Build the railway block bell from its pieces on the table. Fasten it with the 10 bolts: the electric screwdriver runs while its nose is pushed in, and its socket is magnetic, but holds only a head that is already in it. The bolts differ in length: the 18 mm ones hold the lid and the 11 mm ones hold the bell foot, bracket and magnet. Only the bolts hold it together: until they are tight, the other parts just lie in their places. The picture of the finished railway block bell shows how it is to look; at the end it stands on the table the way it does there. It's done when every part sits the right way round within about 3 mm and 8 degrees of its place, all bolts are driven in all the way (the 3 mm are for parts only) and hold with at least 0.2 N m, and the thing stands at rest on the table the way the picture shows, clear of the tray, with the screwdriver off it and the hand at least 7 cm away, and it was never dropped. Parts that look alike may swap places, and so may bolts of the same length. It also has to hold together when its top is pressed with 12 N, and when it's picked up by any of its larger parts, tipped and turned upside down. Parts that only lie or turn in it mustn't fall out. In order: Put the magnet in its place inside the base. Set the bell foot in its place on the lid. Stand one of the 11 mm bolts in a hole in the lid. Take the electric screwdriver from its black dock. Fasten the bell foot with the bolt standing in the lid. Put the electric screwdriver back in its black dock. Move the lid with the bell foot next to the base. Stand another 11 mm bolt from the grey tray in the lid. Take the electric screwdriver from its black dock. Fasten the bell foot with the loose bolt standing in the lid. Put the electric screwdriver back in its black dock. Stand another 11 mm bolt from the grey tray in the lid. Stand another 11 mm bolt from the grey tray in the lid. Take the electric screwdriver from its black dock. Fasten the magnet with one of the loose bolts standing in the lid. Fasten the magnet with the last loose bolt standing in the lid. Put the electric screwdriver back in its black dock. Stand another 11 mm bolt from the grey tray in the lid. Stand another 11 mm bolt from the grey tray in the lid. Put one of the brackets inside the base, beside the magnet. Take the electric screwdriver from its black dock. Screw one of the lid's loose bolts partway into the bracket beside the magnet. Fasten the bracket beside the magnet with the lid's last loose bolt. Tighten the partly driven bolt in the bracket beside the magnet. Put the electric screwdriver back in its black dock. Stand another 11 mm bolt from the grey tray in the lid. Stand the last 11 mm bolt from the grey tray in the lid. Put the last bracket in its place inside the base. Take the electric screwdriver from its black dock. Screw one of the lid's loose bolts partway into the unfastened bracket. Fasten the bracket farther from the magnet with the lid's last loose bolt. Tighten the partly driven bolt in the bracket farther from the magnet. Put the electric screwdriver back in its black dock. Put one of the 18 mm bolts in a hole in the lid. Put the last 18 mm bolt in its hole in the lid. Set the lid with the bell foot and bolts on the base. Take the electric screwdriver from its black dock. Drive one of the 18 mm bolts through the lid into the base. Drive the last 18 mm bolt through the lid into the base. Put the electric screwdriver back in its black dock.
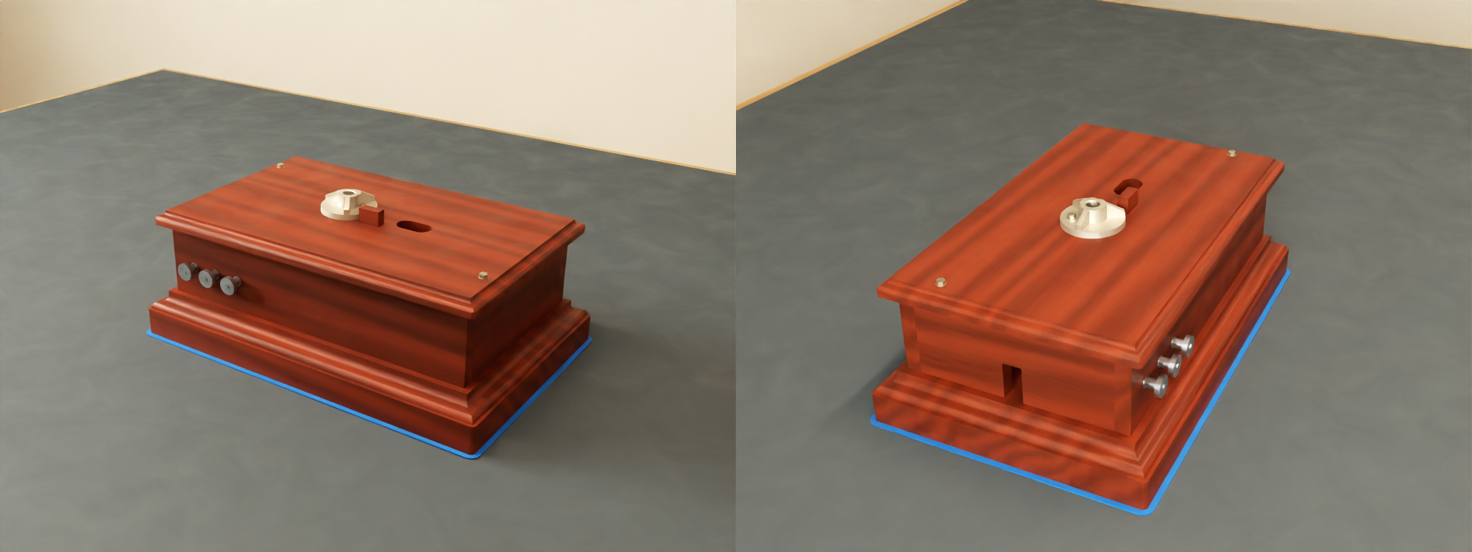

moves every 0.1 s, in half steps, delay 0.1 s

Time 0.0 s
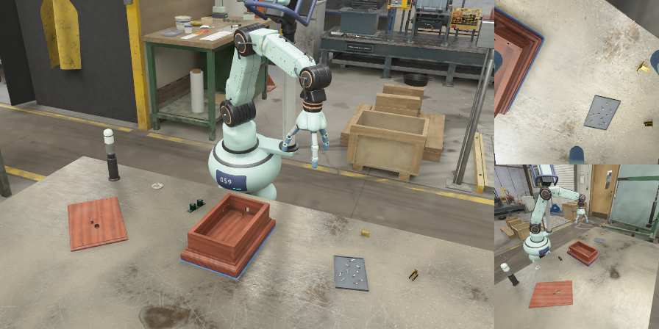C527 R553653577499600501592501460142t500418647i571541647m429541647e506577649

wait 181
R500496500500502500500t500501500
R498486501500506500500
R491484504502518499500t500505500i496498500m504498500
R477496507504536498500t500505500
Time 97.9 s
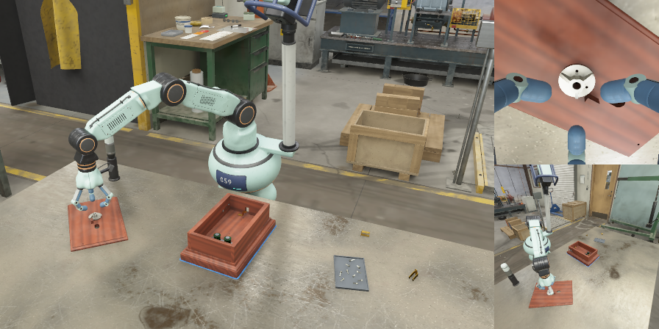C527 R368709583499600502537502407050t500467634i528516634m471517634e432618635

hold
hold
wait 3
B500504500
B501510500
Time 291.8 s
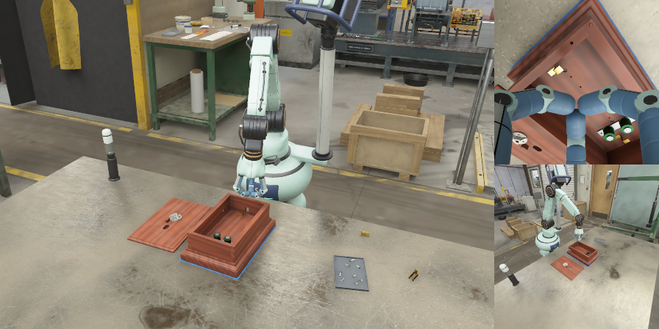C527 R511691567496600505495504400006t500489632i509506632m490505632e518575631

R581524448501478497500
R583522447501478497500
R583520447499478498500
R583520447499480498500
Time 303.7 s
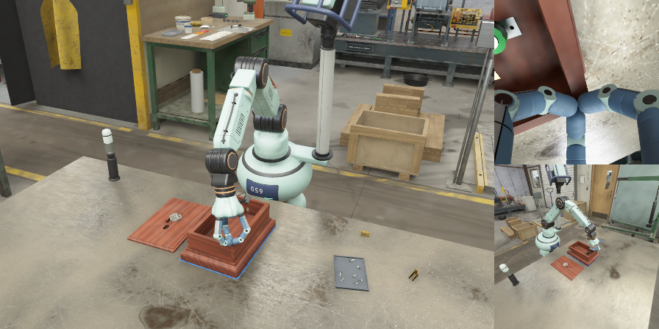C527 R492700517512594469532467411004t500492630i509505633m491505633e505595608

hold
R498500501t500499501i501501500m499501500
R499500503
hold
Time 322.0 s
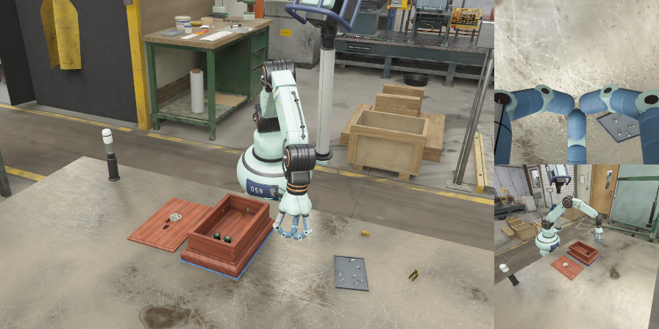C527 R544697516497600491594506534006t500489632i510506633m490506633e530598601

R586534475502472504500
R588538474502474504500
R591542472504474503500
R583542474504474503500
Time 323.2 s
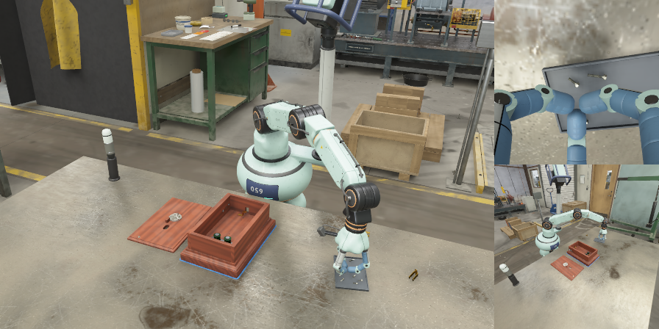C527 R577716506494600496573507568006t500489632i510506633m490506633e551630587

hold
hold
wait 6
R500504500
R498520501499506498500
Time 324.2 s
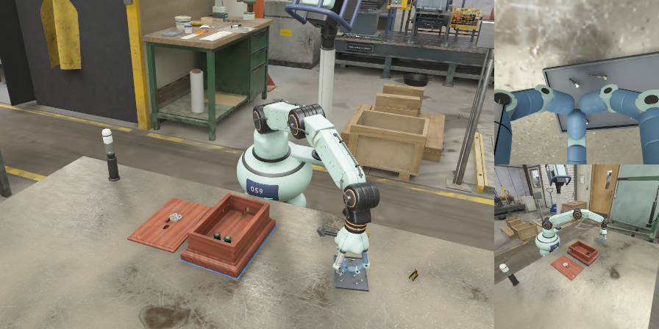C527 R577716506494600496573507568006t500489632i510506633m490506633e551629587

R496536500499512498500
R496536500500512500500
R498528501500508500500
R498514501
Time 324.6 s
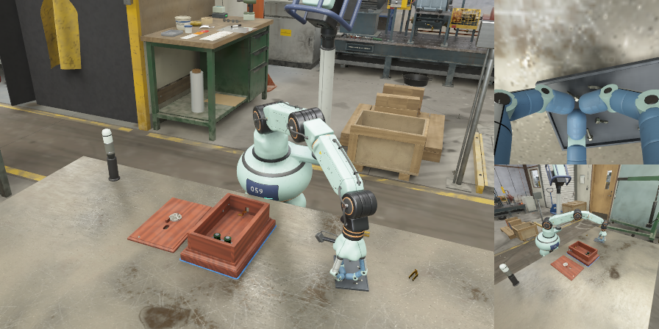C527 R576723506494600496578507562006t500489632i510506633m490506633e551632586

hold
hold
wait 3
R502506499
R502512499
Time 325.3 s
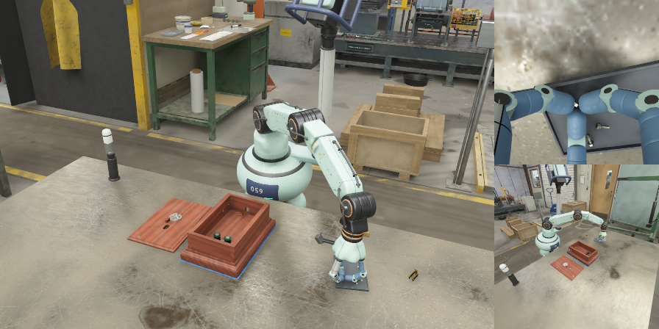C527 R576724506494600496579507561006t500489632i510506633m490506633e551633586

R500512500
R499514503t500499502
R499512503
R501510502t500498503
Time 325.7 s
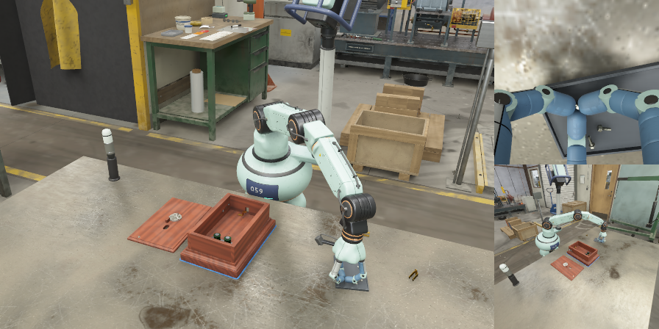C527 R576724506495600496579507561005t500490630i509505632m490506633e551633586

Rt500497504
Rt500502503i497498501m504497500
R501512502i501500501
Rt500502502m505497500
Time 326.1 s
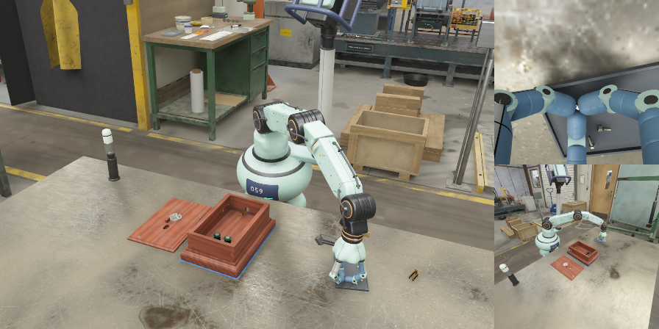C527 R576724506494600496579507561003t500492631i508505632m491505633e551633586

R501512502t500502502m500500499
Rt500502502
R499512503t500502502
Rt500499501i497498498m504497497
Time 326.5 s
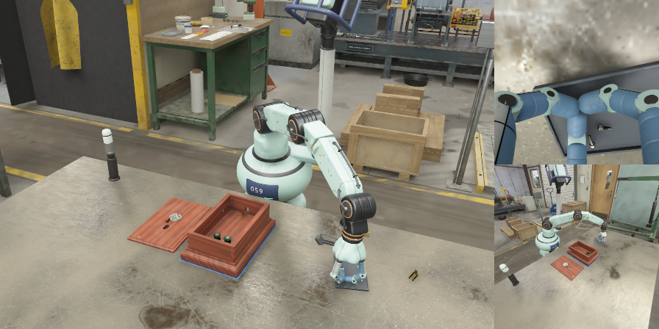C527 R576724506495600496579507561002t500495630i510506632m492506633e551633586

Rt500499500i495497497m506495496
hold
Rt500500501
Ri495498497m507496496
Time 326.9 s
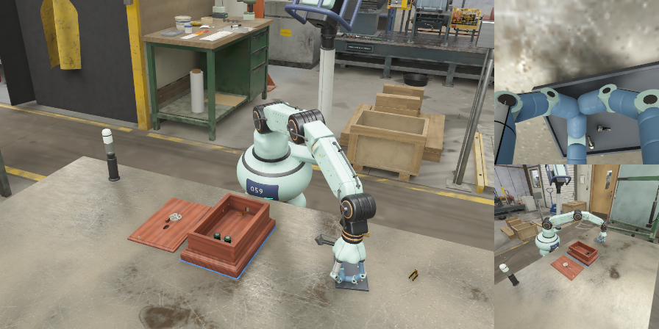C527 R576724506495600496579507561001t500494630i509504632m492504632e551633586

Rt500502500i494498496
Ri493497496m508496495
Rt500503499i493497495m509495494
Ri492496495
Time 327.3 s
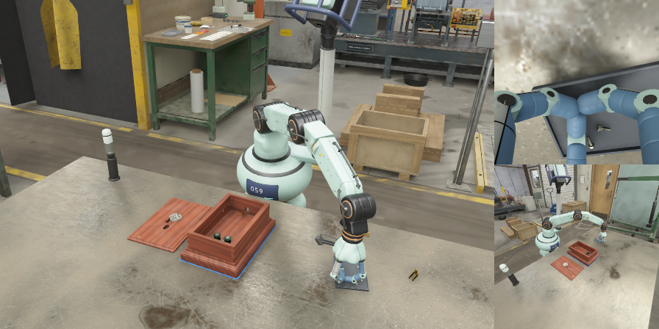C527 R576724506495600496579507561001t500494630i509504632m492504632e551633586

R500498500t500504499i491496494m510494493
R500484500500502500500t500504498
R486472503496512497500t500505497i490495493m511494492
R467464505496526496500i490495492m511494491
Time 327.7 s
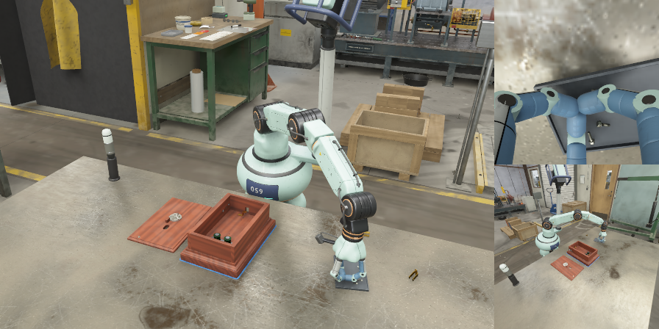C527 R575721506495600495581507558000t500494631i509504632m493504633e550630587

R445464507495536494500t500506496i489494491m512493490
R429468506493542495500t500506496i488494490m513493489
R421470508492544493500t500507496
R420470509493546490500i487493489m514492488
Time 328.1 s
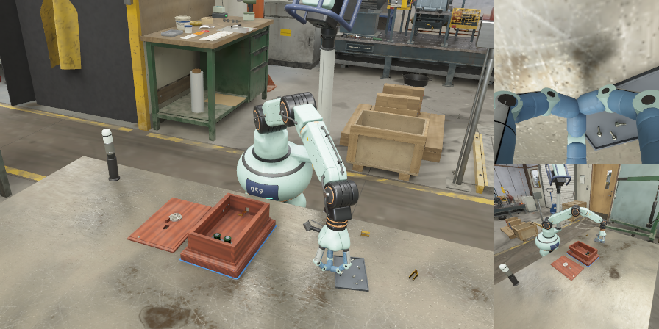C527 R561714508498600490595505531000t500494630i508504632m493504633e541616591

R420472511495546489500t500507495i487492488m514492487
R422474510495546489500t500508495i486492487m515491486
R426476508495548489500i485491486
R426476508495548489500m516491485
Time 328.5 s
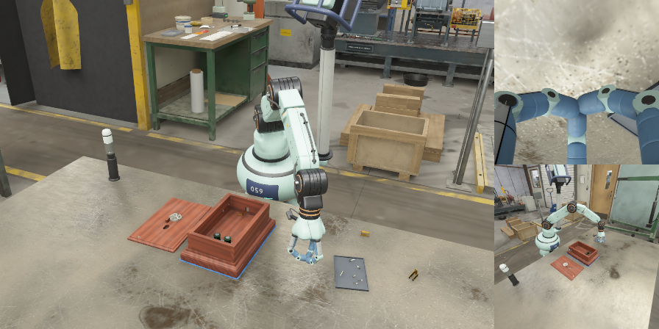C527 R542707510502599485599496490000t500495630i508505633m493504633e530606596

R427476510495548489500
R425476511496548488500
R426476508495548487500
R427476506495548487500
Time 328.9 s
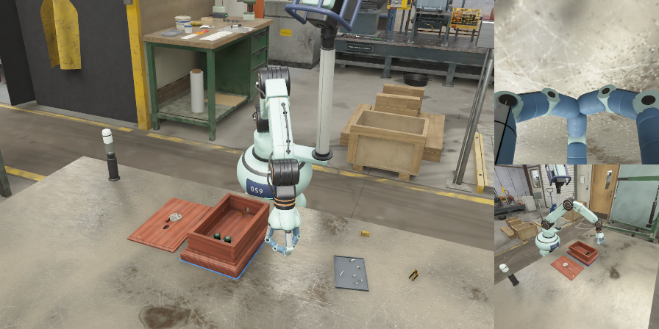C527 R527703512505598480590487459000t500495630i508505633m493504633e522599601

R428476507497548486500
R428474507497546486500
R424474509496544484500
R425474511496542484500
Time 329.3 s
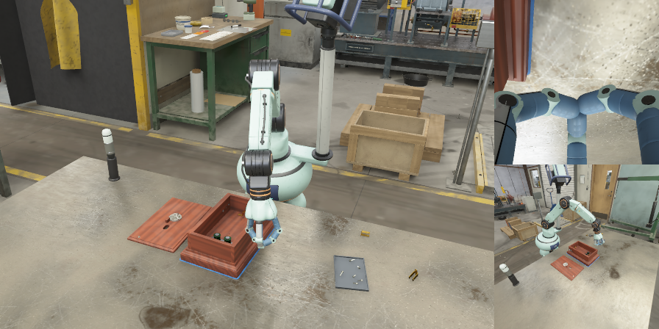C527 R511697513508597475568476431000t500495630i508505633m493504633e514595605

R427478510497540486500
R431482506498536487500
R442488505499530489500m516490485
R453494504499526489500
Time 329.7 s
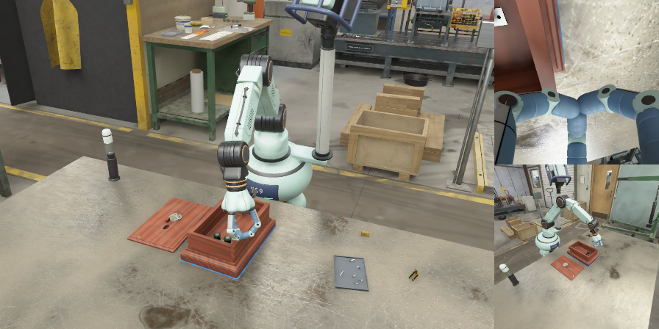C527 R496693515510595471544469416000t500495630i508505633m493504633e508593609

R466502504498520492500
R479508504500514496500
R492508502501508497500
hold
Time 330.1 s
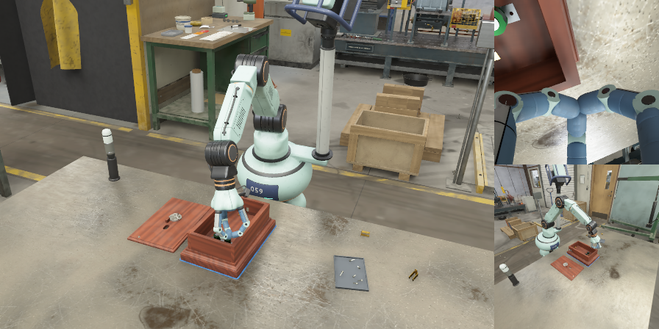C527 R491694516511595469532467411000t500495630i508504633m493504633e506594609

hold
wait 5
R501502502t500507495i487493488m514492487
R504512503t500506496i489494490m512493489
R504520504t500505498i490495492m511494491
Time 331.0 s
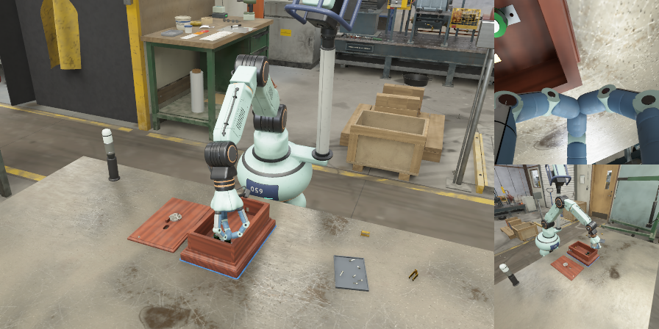C527 R491695516511595469532467411000t500495630i508504633m493504633e506594609

R504520504t500504498i491495493m510494492
R504518504499500498500t500503498i492496493m509494492
R502514504m509495492
R498510501i492496494m508495493
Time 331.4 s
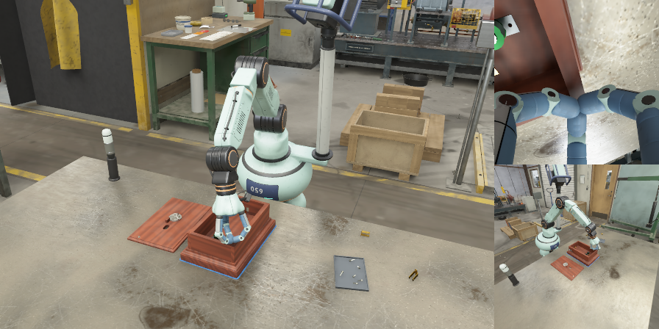C527 R492699517512594469532467411000t500494630i508504633m493504633e505595608

R500506500t500503499i493496494
Rt500502499i495497496m505497496
Rt500501500i499499499m501499499
R500502500t500498500i501501500m499501500
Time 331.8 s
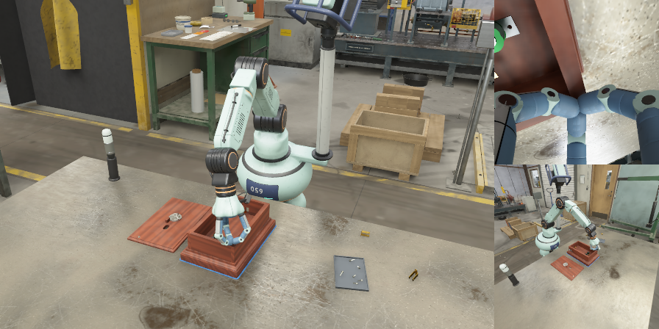C527 R492700517512594469532467411000t500494630i509504633m493504633e505595608

Rt500497500i502502500m498502500
R500500500
Ri501501500m498501500
Rt500499501m498501500
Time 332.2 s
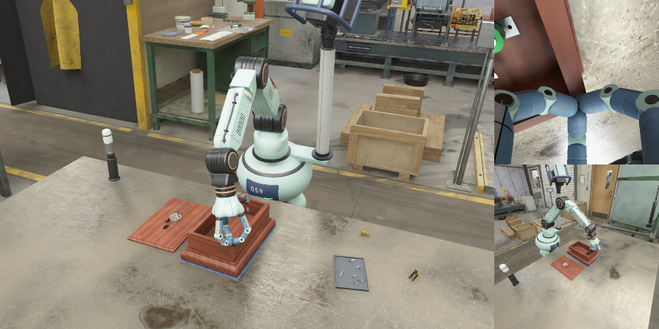C527 R492700517512594469532467411005t500491630i510506633m491506633e505595608

Rt500498502
R499500503
Rt500498501
R499500503
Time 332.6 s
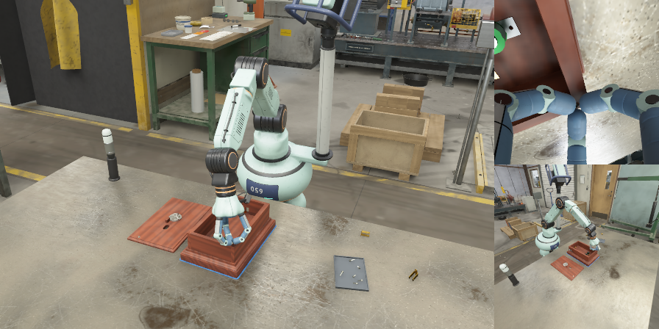C527 R492700517512594469532467411007t500490632i510506633m490506633e505595608

hold
R498500501
R498500501
hold
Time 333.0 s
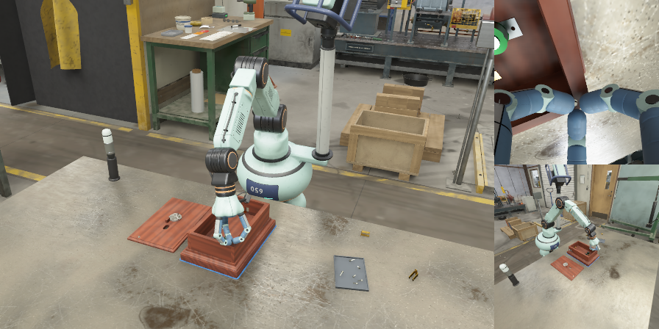C527 R492700518512594469532467411007t500489632i510506633m490506633e505595608

R501500502
R499500503
hold
hold
hold
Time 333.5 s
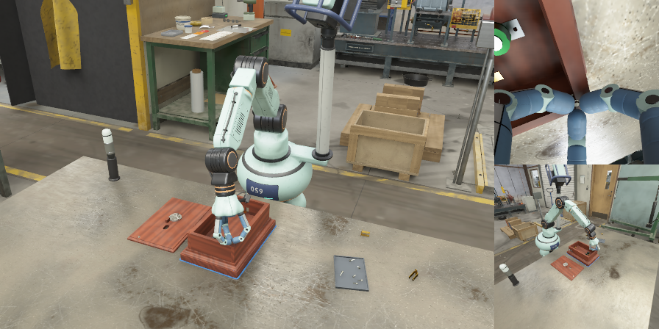C527 R492700518512594469532467411007t500489632i510506633m490506633e505595608

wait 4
R500502500
R500506500
R501506502
Rm500499500
Rm500499500
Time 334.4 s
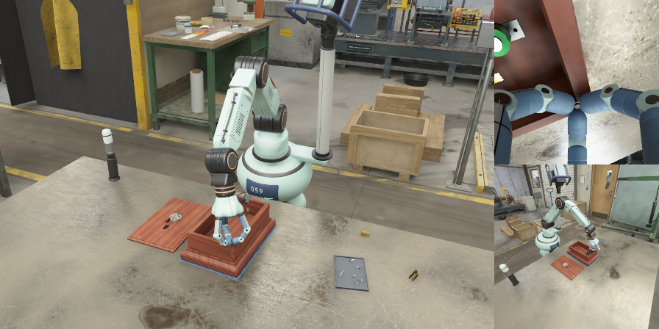C527 R492701518512594469532467411007t500489632i510506633m490507633e505595608

hold
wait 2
Rt500504500i496497500m504497500
hold
Rt500504500i496497500m504497500
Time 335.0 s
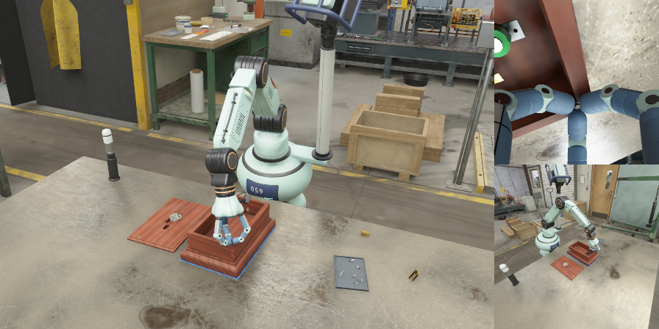C527 R492701518512594469532467411004t500491632i509505632m492506632e505595608

Rt500500501i496497500m500499500
Rt500502499i498499498m502498498
Rt500503497i496497496m504497496
Rt500504497m505497496
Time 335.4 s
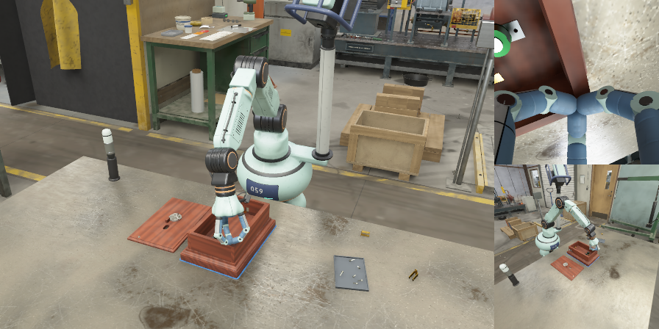C527 R492701518512594469532467411001t500492633i507504633m493505633e505595608

Rt500504497i495497496
Ri494496496m506496496
Rt500505497i494496495m507496495
Ri493496495
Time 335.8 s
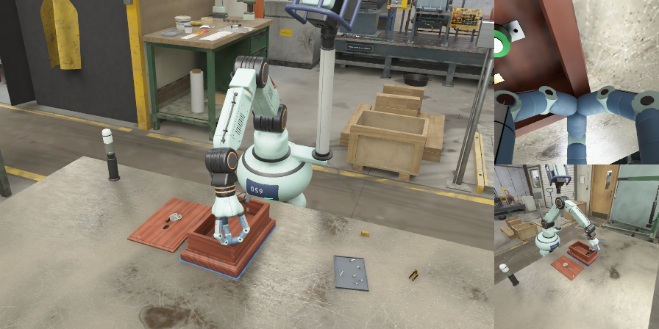C527 R492701518512594469532467411001t500492632i507504632m493504632e505595608

hold
hold
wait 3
R500500500
R500492500
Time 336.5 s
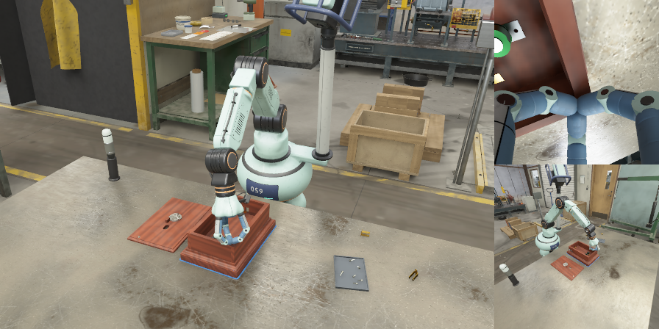C527 R492701518512594469532467411000t500492632i507504632m493504632e505595608

R500482500
R500468500
R496462513500502500500t500505496
R485464541500506500500
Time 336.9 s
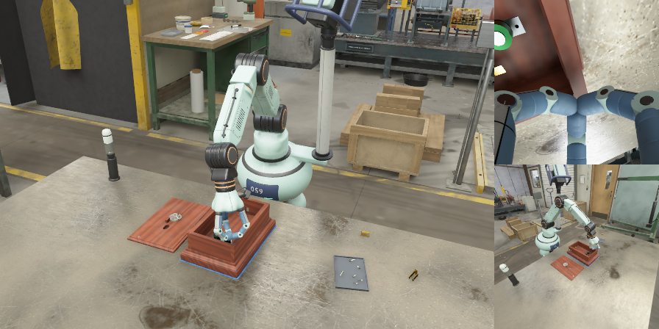C527 R492695519512594469531467411000t500492633i507504632m493504632e506592611

R474470569500508500500
R470478587501508502500
R468484592503508501500m507497495
R467488590502508499500
